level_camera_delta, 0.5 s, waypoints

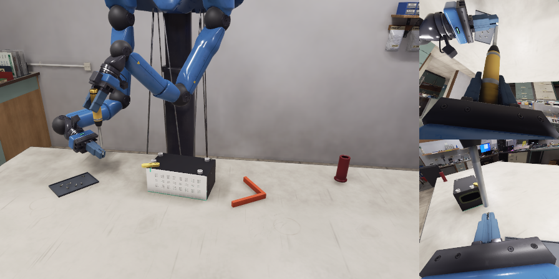R -398 506 1037, 81 31 -50, -52 -2 -85, 3. L -401 318 1017, -41 78 -47, 75 0 -66, 34. Base. Camera 609, 1 39 92, 100 -1 0

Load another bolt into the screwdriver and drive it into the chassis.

R501500501501501498503 L501501500500500500490 B500500500
